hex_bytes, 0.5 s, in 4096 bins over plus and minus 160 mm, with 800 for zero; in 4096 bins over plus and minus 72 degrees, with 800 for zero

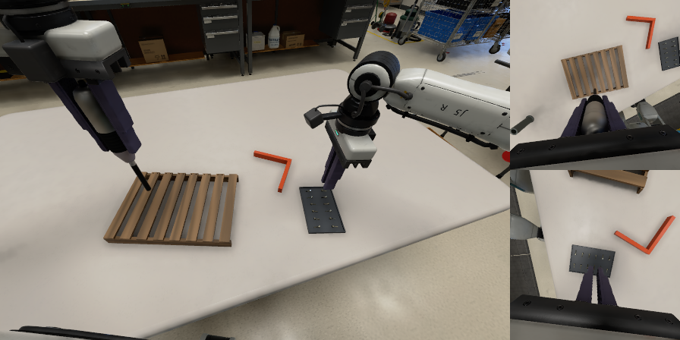R 182 400 321, 0 100 0, -4 0 100, 10. L -226 225 264, 0 100 -1, 99 0 -11, 36. Base. Head 6 48. Camera 508, 0 74 67, 100 0 0

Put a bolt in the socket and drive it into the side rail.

7F7805A048027FE7E9EBF800800800800800800FF0800800800800800
